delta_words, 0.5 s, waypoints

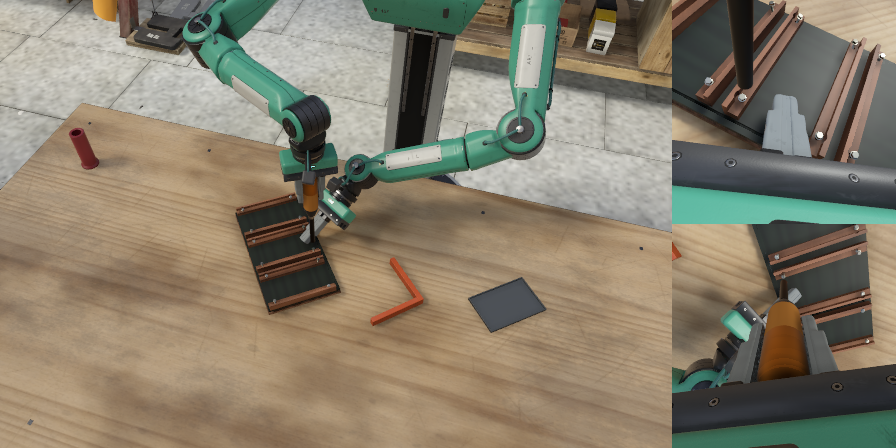R -51 903 828, 0 100 0, -97 0 -22, 33. L -67 1088 856, -65 53 -55, -65 0 76, 0. Base. Camera 1122, 0 77 64, 100 0 0

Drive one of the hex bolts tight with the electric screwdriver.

R down 10 close 10 L right 0 open 3
